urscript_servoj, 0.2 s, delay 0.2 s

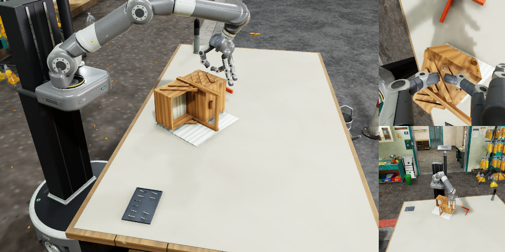R joints -32 53 2 48 -35 127 -17, 554 381 220, -42 -4 -91, 90 8 -42, 7, tips 0 -16 158, 30 122 159, 0 14 160, -30 122 159. Torso joints 674. Base. Camera 1168 -934 855, -40 73 -55, 88 48 0
servoj([-0.5559, 0.9180, 0.0371, 0.8361, -0.6142, 2.2160, -0.2907])
rq_move(243)
set_thumb([0.000, -0.016, 0.158])
set_index([0.030, 0.122, 0.159])
set_middle([0.000, 0.014, 0.160])
set_ring([-0.030, 0.122, 0.159])
set_torso([0.674])
set_base([0.000, 0.000, 0.0000])

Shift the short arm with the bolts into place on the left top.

servoj([-0.5603, 0.8997, 0.0364, 0.7850, -0.6900, 2.3135, -0.3810])
rq_move(237)
set_thumb([0.000, -0.020, 0.158])
set_index([0.030, 0.126, 0.156])
set_middle([0.000, 0.017, 0.160])
set_ring([-0.030, 0.126, 0.156])
set_base([0.000, 0.000, -0.0001])
